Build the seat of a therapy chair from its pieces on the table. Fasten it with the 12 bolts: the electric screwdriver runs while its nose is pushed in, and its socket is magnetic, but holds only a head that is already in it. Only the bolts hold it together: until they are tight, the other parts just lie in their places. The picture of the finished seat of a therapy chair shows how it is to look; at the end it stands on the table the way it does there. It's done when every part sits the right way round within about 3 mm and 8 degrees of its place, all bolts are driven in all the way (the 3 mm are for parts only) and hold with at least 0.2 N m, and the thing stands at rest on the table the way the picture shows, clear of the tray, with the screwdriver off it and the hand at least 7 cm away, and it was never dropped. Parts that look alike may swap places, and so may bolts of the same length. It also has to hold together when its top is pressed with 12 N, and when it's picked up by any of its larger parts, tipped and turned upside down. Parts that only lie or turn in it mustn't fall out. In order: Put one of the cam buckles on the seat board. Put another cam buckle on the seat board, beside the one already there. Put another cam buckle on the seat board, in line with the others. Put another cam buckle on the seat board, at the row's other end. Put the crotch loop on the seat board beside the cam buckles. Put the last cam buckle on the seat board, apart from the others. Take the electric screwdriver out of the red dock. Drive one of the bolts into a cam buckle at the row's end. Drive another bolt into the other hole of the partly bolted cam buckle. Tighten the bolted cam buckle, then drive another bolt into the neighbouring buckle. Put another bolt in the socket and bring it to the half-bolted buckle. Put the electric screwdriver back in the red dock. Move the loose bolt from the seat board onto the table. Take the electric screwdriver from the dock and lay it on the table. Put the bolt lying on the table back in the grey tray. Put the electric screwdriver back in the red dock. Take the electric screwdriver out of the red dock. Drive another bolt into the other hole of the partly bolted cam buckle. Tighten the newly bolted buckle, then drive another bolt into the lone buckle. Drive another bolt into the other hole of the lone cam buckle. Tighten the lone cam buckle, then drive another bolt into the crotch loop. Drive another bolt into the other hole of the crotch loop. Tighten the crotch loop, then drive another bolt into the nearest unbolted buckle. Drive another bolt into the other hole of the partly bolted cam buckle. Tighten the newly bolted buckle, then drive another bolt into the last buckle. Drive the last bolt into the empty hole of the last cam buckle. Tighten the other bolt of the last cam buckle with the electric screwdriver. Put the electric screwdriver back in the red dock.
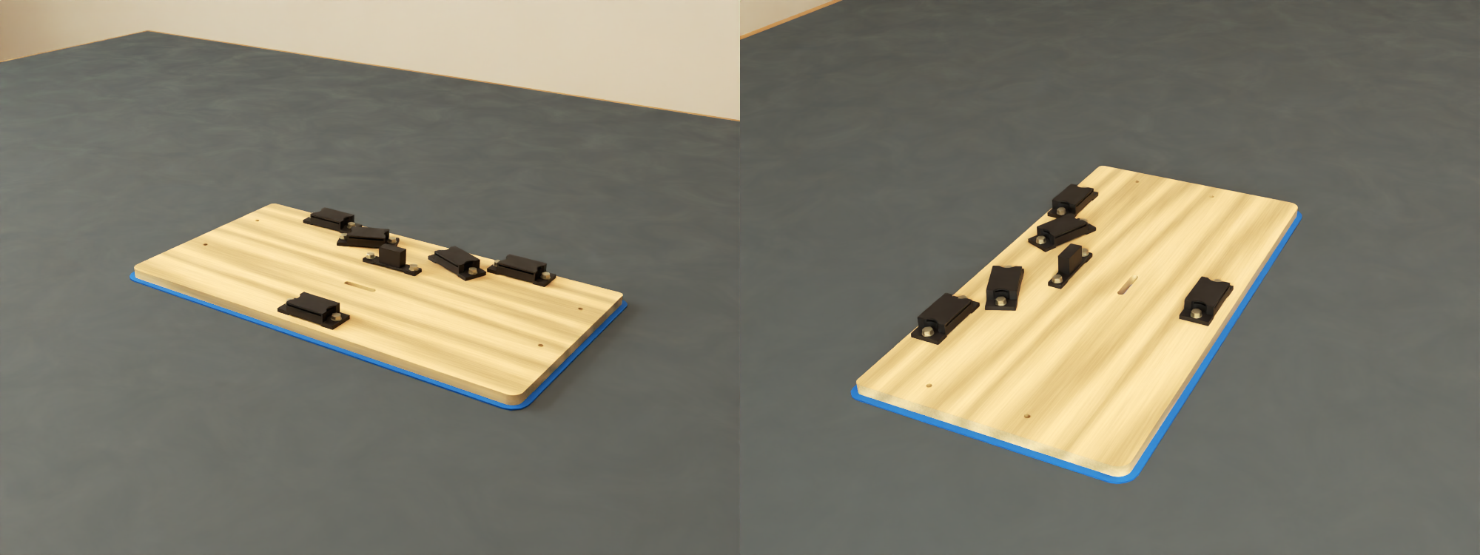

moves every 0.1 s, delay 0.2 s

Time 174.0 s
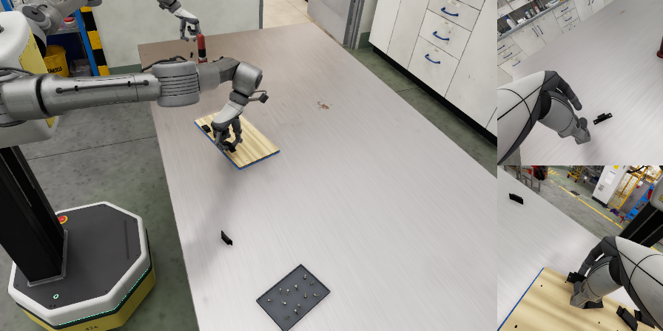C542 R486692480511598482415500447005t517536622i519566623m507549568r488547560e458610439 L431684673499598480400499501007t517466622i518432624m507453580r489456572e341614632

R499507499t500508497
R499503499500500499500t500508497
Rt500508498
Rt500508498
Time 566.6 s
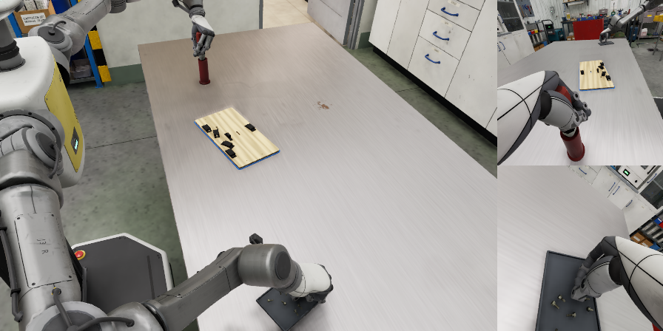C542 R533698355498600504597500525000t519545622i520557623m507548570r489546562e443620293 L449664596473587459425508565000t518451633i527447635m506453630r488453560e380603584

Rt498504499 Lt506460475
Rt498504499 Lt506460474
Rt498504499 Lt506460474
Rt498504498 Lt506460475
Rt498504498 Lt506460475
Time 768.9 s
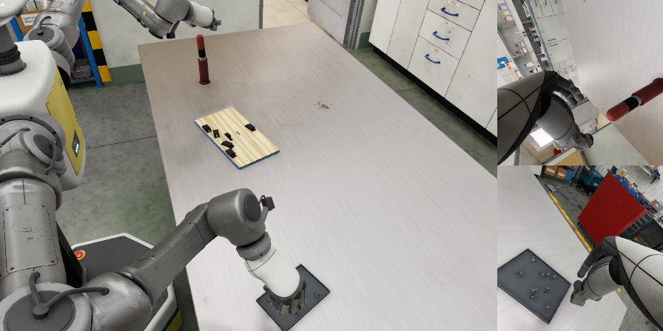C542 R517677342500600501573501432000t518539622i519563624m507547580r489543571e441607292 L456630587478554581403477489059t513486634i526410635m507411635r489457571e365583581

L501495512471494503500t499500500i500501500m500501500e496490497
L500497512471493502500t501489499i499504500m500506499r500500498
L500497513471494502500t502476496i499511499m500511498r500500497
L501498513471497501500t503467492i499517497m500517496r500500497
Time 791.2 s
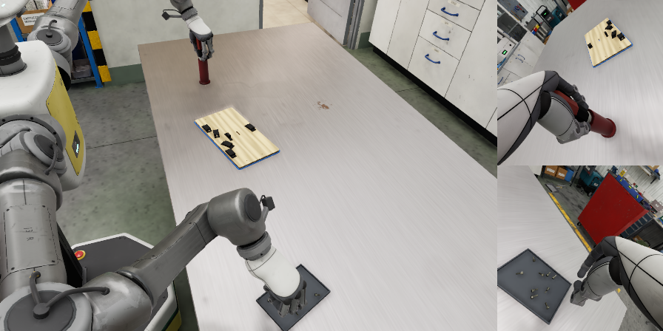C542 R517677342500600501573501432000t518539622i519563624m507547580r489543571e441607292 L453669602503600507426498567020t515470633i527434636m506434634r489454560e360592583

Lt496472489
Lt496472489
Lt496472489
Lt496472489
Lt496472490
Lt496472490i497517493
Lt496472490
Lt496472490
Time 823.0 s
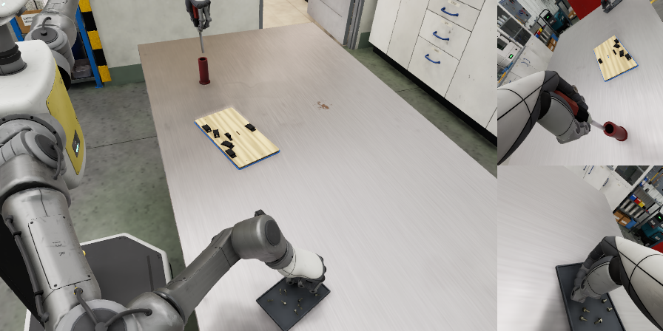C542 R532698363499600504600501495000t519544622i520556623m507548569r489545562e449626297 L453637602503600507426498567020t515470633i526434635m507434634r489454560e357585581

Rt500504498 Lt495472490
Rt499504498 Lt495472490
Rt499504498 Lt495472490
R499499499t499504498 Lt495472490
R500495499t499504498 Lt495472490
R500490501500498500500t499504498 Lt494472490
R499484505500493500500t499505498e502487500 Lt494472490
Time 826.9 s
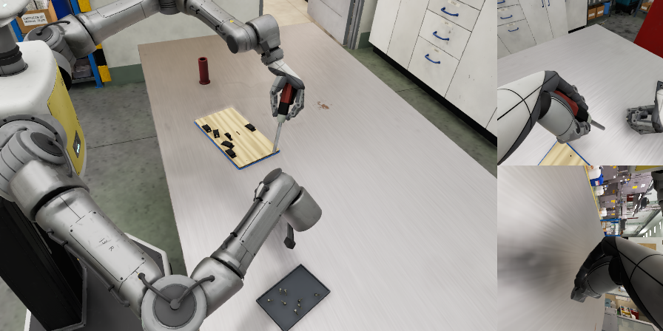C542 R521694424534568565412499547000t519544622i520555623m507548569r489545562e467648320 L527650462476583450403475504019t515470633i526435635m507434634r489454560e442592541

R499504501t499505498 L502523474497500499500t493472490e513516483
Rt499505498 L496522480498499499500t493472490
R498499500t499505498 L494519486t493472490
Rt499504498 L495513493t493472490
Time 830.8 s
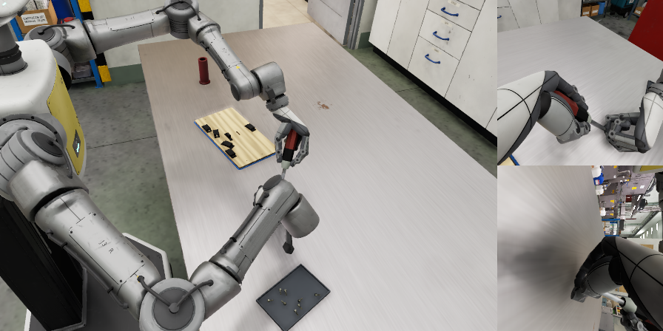C542 R521696424534568565412499547000t519544622i520555623m507548569r489545562e467649320 L527671442475580445404474505020t515470633i526435635m507434634r489454560e450603530

Rt498504498 L498503498t492472490
Rt499504498 L497503498t492472490i497515494
Rt499505498 L497503498t492472490
Rt499505498 L497503498t492472489
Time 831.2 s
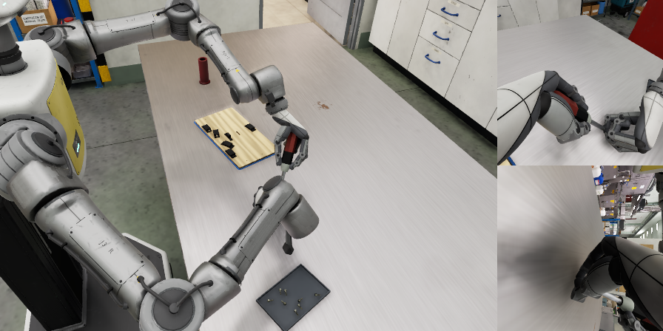C542 R521697424534568565412499547000t519544622i520556623m507548569r489545562e467649320 L527673441475580445404474505019t515470633i526435635m507434634r489454560e450604529

Rt499505498 L497503498t492472490
Rt499505498 L497503497t492472490
Rt499505498 L497503497t492472490
Rt500504499 Lt492472490
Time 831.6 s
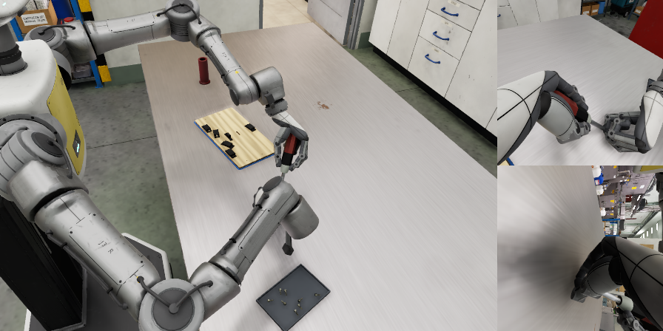C542 R521697424534568565412499547000t519544622i520556623m507548569r489545562e467649320 L527673441475580445404474505019t515470633i526435635m507434634r489454560e450604529

Rt500504499i501496498 L497501499t492472490
L497499500t492472490
L498498500t492472490
Rt500503499i501495497 L499497501t492472490
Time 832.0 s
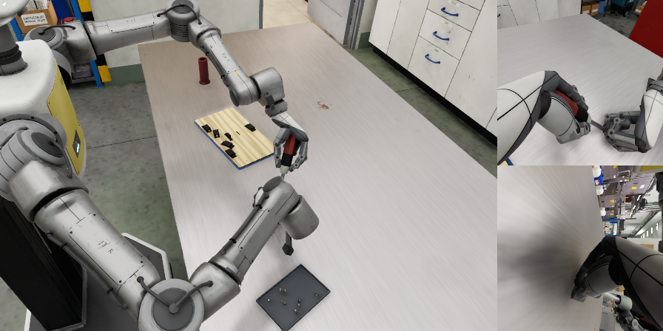C542 R521697424534568565412499547000t519545621i520557624m507548569r489545562e467649320 L527673441475580445404474505019t515470633i526435635m507434634r489454560e450604529

L499497501t492472490
L499496502t492472490
L499495503t492472490
L500493504t492472490
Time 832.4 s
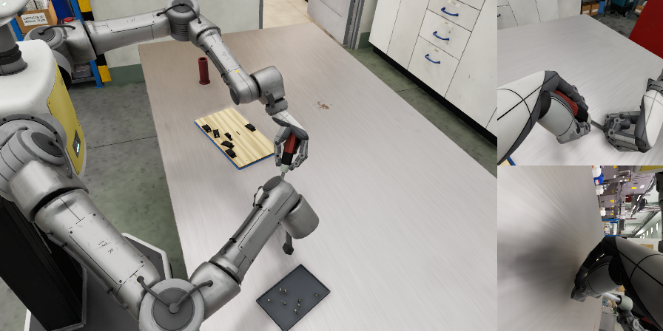C542 R521696424534568565412499547000t519545622i520556624m507548569r489545562e467649320 L527673441475580445404473505019t515470633i526435635m507434634r489454560e450604529

L501489507t492472490
Rt500504499 L503483511t492472490
L505477515t492472490
L505473518t492472490
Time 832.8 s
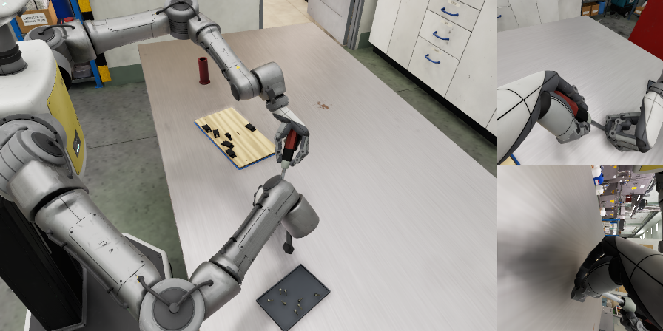C542 R521696425534568565412499547000t519545621i520555623m507548569r489545562e467649320 L528669444475580445404474505019t515470633i526435635m507434634r489454560e449602531

Rt500504499 L504473518t492472490
L503478513t492472490
L502485509t492472490
Lt492472490
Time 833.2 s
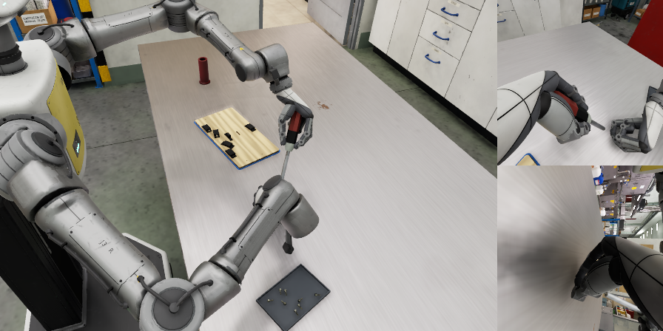C542 R521696425534568565412499547000t519546622i520555623m507548569r489545562e467649320 L530658451476580444404474505019t515470633i526435635m507434634r489454560e447598534

Lt491472490
Rt500503499 Lt491472490
Lt491472490
Lt491472490
Lt491472490
R499499501 Lt491472490m499510495
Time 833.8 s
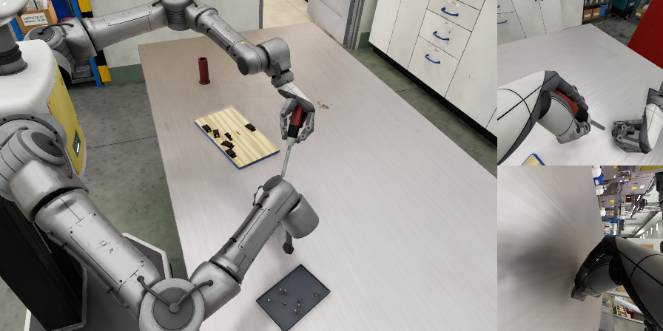C542 R521696424534568565412499547000t519546622i520555623m507548569r489545562e467649320 L531657452475580445404474505019t515470633i526435635m507434634r489454560e447598534

Lt491472490
L499498501t491472490
Lt491472490
Lt491472490
Lt491472490i498514495
Lt491472490
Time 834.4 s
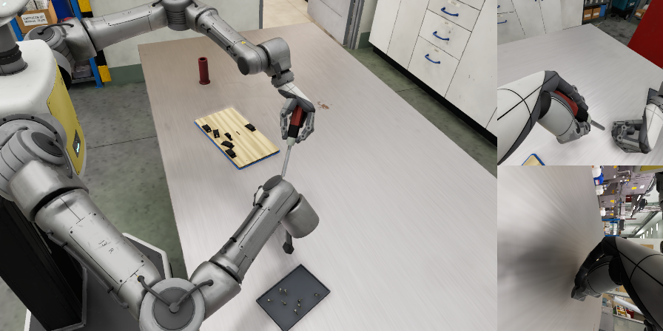C542 R521696425534568565412499547000t519546622i520555623m507548569r489545562e467649321 L531657452475580445404474505019t515470633i526435635m506434634r489454560e447598534

Lt491472490m500511495
Lt491472490
Lt491472490
Lt491472490
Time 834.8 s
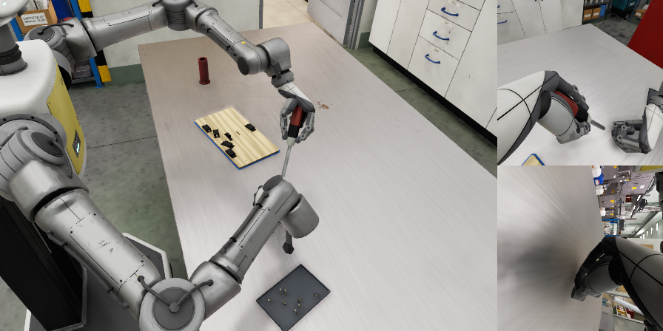C542 R521696425534568565412499547000t519546622i520555623m507548569r489545562e467649320 L531657452475580445404474505019t515470633i527435635m507434634r489454560e447598534

Lt491472490
Lt491472490
Lt491472490
Lt491472490
Lt491472490
Lt491472490
Lt491472490
Lt491472490
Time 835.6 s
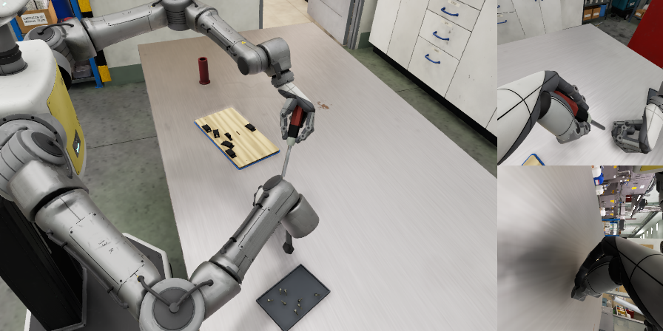C542 R521696425534568565412499547000t519546622i520555623m507548569r489545562e467649320 L531657452475580445404474505019t515470633i527435635m507434634r489454560e447598534

Lt491472490
Lt491472490
Lt491472490
Lt491472490
Lt491472490
Lt491472490
Lt491472490
Lt491472490
Lt491472490
Lt491472490
Lt491472490
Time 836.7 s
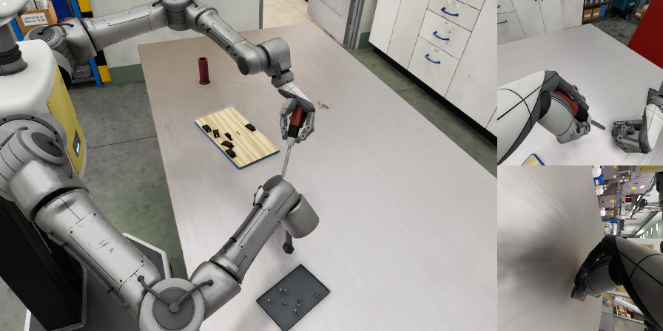C542 R521696425534568565412499547000t519546622i520555623m507548569r489545562e467649320 L531657452475580445404474505019t515470633i527435635m507434634r489454560e447598534

Lt491472490i496514495
Lt491472490
Lt491472490
Lt491472490
Lt491472490
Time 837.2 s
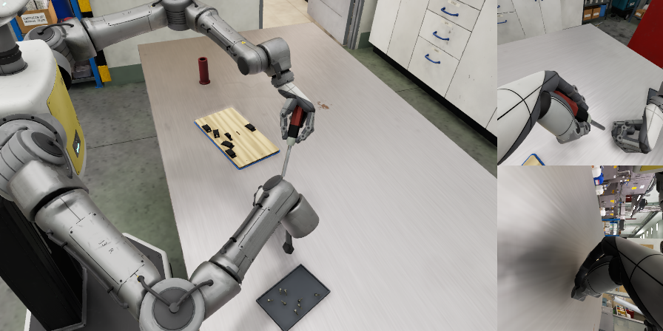C542 R521696425534568565412499547000t519546622i520555623m507548569r489545562e467649320 L531657452475580445404474505019t515470633i526435635m507434634r489454560e447598534

Lt491472490
Lt491472490
Lt491472490
Lt491472490
Lt491472490
Lt491472490
Lt491472490
Lt491472490
Lt491472490
Lt491472490
Lt491472490
Lt491472490
Lt491472490
L498498501t491472490
R499495500500501500500 L493495506502501499500t491472490
R499491499499503501500t500503499 L487492513504503498500t491472490
R499486496497508504500t500501499i500499499m500500502r500500502 L478488522506505497500t491472490e487485518
R501484492494513508500t499496500i499503500m500500505r500499506 L470485529508506496500t491472490
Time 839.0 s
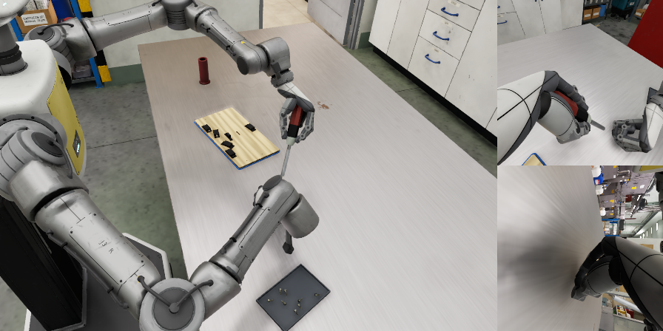C542 R521695424535568565412499548000t519546622i520555623m507548569r489545562e467648320 L529656453475581447403474506019t515470633i526435635m507434634r489454560e445596537

R502484488492519510500t499494501i499507501m500499510r500497507 L465483534509507496500t491472490
R503486487491523512500t499494501m500500508r500498507 L463485536510508496500t491472490
R505486486490524513500 L463488538511508495500t491472490e470482527
R505487485490524513500m500501502e503474494 L463491539511509494500t491472490
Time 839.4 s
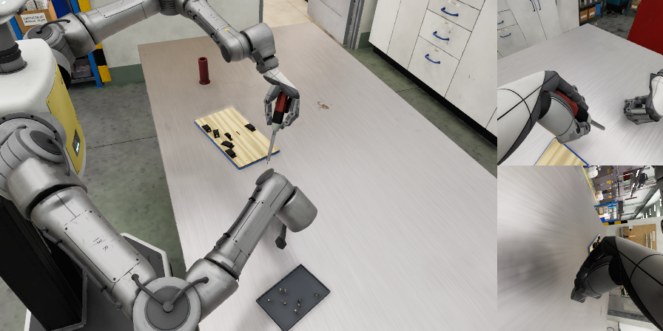C542 R522690419539578549426495567000t518542622i519560624m507546576r489543568e466638315 L517651467476588459403479512019t515470633i526435635m507434634r489454560e434587550

R504487485490524513500 L463494539510509494500t491472490
R504487485490524513500 L463496538510508494500t491472490
R504489485490524513500m500500501 L463500537510508495500t491472490m500510496
R505490484489525513500 L463503536509508495500t491472490e463497523
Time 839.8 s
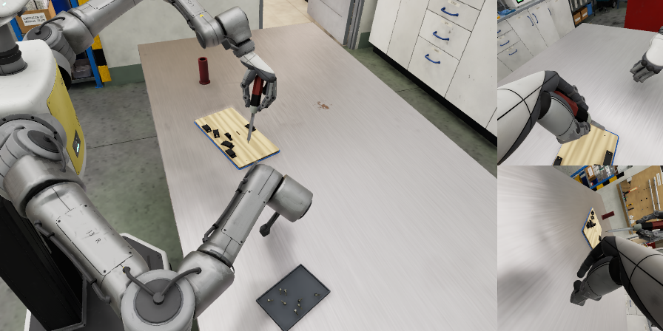C542 R525685411534591522457495590000t518539622i519563624m507547580r489543571e467627312 L501649484482595476403487521019t515470633i526435635m507434634r489454560e418582562

R505491484489525513500 L462506535509508494500t490472490
R504492484490525512500 L460509535508508494500t490472489
R504493482490526511500 L460510532507507494500t490472489
R504494481490526510500 L462512529507506495500t490472489
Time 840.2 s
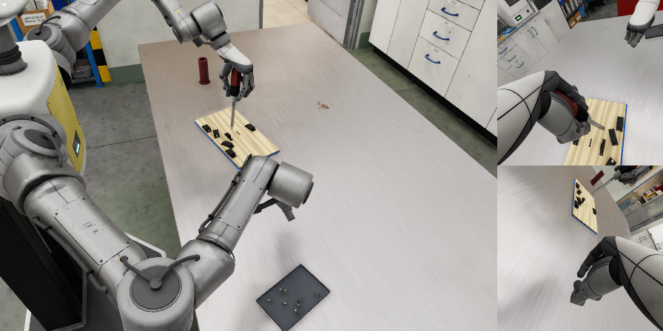C542 R527682403518598497493505600000t518539622i519563624m507547580r489543571e468621312 L486651500490599492405493530019t515470633i526435635m507433634r489454560e400582573

R504496480491526509500 L471514522505505496500t490473490
R505497479492526508500 L482515513503503498500t490473490
R505498478492527507500 L492514506t490473490e496505502
R504498478492527506500e501492501 L497510501t490472490
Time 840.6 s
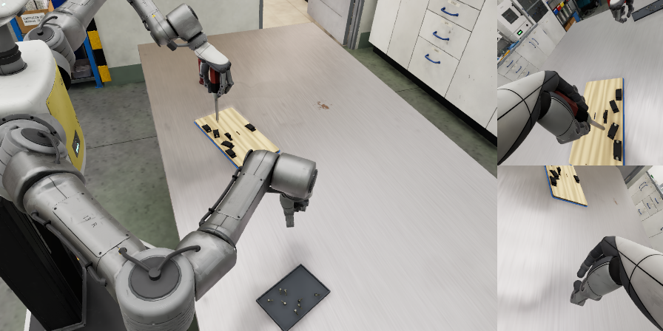C542 R528680394498598480530520593000t518539622i519563624m507547580r489543571e468618312 L472657512498600501407498537019t515470633i526435635m507433634r489454560e385586579

R503499477493528505500 L499504499t490472490
R502500476493528504500 Lt490473490
R501501476494528502500 Lt490473490m500511495
R501501477495529500500 Lt490473490
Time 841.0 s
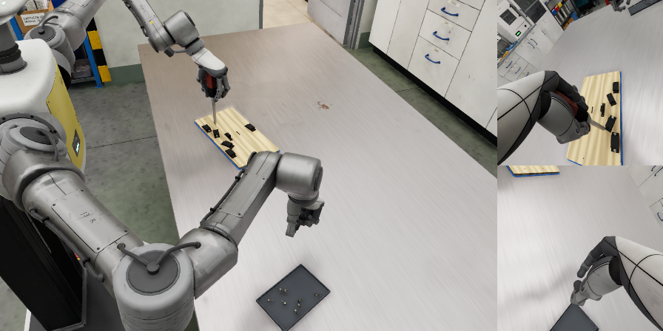C542 R529680384479594474562534571000t518539622i519563624m507547580r489543571e468615311 L471661512497600501407497538019t515470633i526435635m507433634r489454560e386586580

R499503476495529498500 Lt490472490
R498503476496529497500 Lt490472490
R497504477497529496500 Lt491472490
R496505478497529494500 Lt491472490
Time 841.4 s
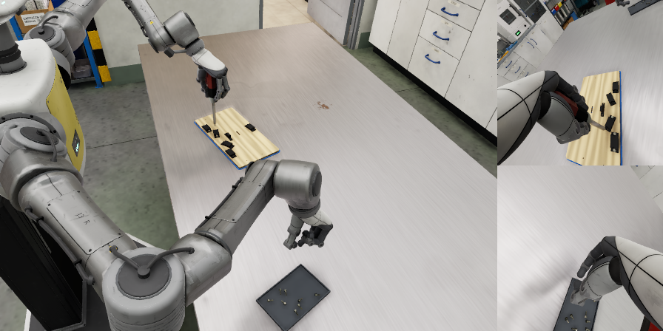C542 R529681374468593479586537534000t518539622i519563624m507547580r489543571e464614308 L471661512497600501407497538019t515470633i526435635m508433634r489454560e386586579

R496506478498528493500 Lt491472490
R497506478498527492500 Lt491472490
R496507479499527490500e491500493 Lt491472490
R495508480500527489500 Lt491472490
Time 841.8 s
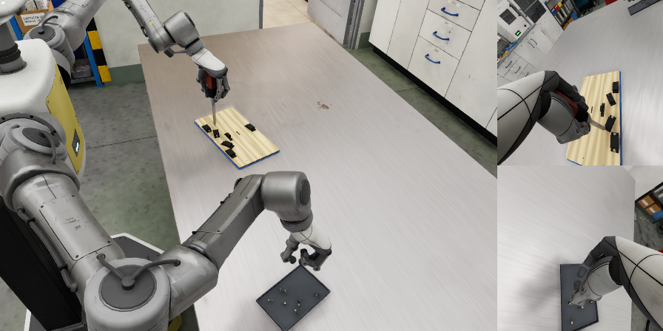C542 R528683364470595490595530493000t518539622i519563624m507547580r489543571e459614304 L471661512497600501407497538019t515470633i526435635m508433634r489454560e386586579

R494508480500526489500 Lt491472490
R494510480500526488500 Lt491472490
R494510481501525487500 Lt491472490
R494510482501523487500 Lt491472490
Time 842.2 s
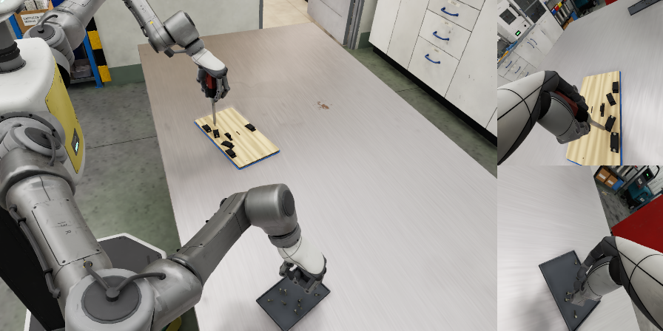C542 R527687356484599500588514455000t518539622i519563624m507547580r489543571e455615300 L471661512497600501407497538019t515470633i526435635m508433634r489454560e386586580

R494507487500517490500 Lt491472490
R495505492500512494500 Lt491472490
R498502496500506497500 Lt491472490
Lt491472490
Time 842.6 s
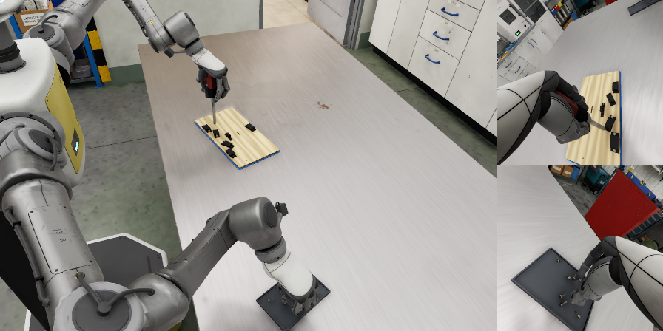C542 R525692349501600504572502431000t518539622i519563624m507547580r489543571e452618298 L471661512497600501407497538019t515470633i526435635m508433634r489454560e386586580

Lt491472490
Lt491472490
Lt491472490
Lt491472490
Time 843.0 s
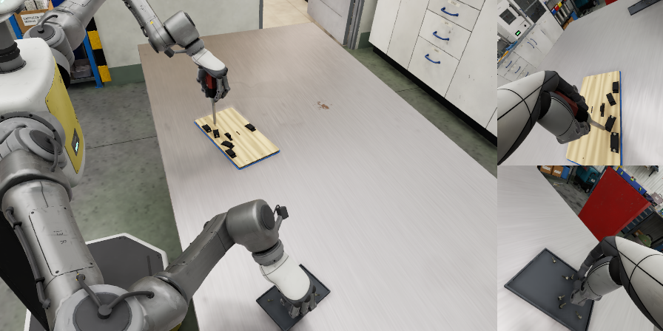C542 R525692349503600504570501428000t518539622i519563624m507547580r489543571e452618298 L471661512497600501407497538019t515470633i526435635m508433634r489454560e386586580

Lt491472490m499511495
Lt491473490
Lt491473490
Lt491472490
Lt491472490
Lt491472490
Lt491473490
Lt491473490
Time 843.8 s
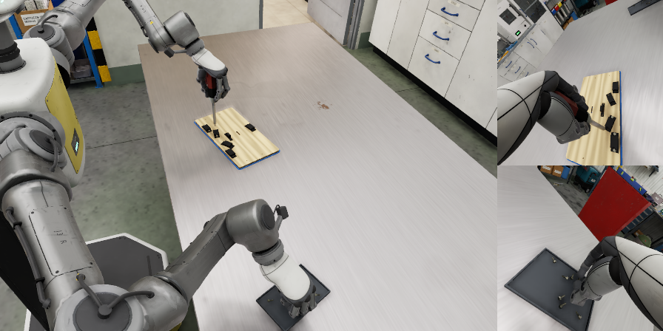C542 R525692349503600504570501428000t518539622i519563624m507547580r489543571e452618298 L471661512497600501407497538019t515470633i526435635m507433634r489454560e386586580

Lt491473490i497513495
Lt491472490
Lt491473490
Lt491473490
Lt491473490
Lt491473490
Lt491473490
Lt491473490
Lt491473490
Lt491473490
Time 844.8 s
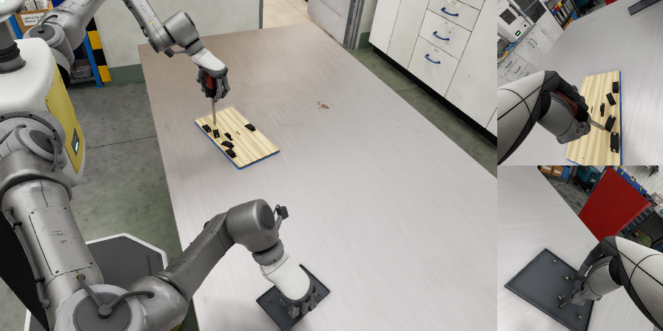C542 R525692349503600503570501428000t518539622i519563624m507547580r489543571e452618298 L471661512497600501407497538019t515470633i526435635m507433634r489454560e386586580

Lt491473490
Lt491473490
Lt491473490
Lt491473490
Lt491473490
Lt491473490
Lt491473490
Lt491473490
Lt491473490
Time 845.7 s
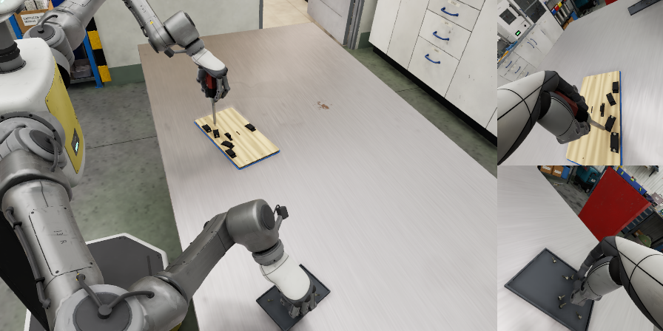C542 R525692349502600503570501428000t518539622i519563624m507547580r489543571e452618298 L471661512497600501407497538019t515470633i526435635m507433634r489454560e386586580

Lt491473490
Lt491473490
Lt491473490
Lt491473490
Lt491473490
Lt491473490
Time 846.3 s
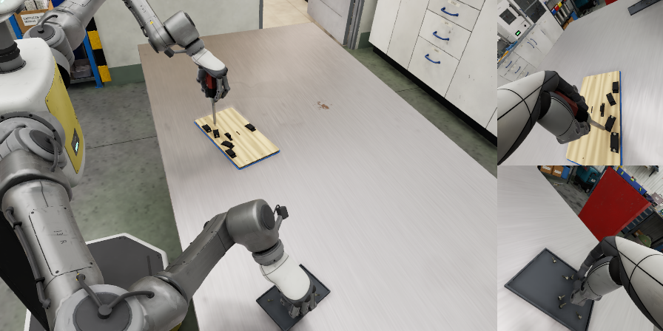C542 R525692349503600503570501428000t518539622i519563624m507547580r489543571e452618298 L471661512497600501407497538019t515470633i526435635m507433634r489454560e386586580

Lt491473490
Lt491473490
Lt491473490
Lt491473490
Lt491473490
Lt491473490
Lt491473490
Lt491473490
Lt491473490
Lt491473490
Lt491473490
Lt491473490
